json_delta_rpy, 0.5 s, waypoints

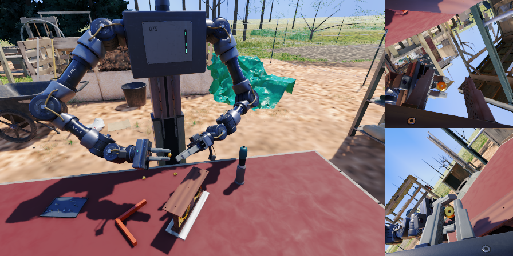R 466 -104 240, 46 89 8, 70 -30 -64, 17. L 471 -48 220, 45 -89 -9, 71 30 64, 44. Base. Camera 1040 -177 665, -84 26 -48, 30 95 -2

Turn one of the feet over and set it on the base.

{"right": {"position": {"x": 2.6, "y": 2.3, "z": 2.3}, "rotation": {"roll": 0.0, "pitch": 0.0, "yaw": -0.2}, "grip": 0.00}, "left": {"position": {"x": -0.4, "y": -0.4, "z": 0.1}}, "base": {"forward": 0.1, "left": 0.0, "turn_left": 0.0}}
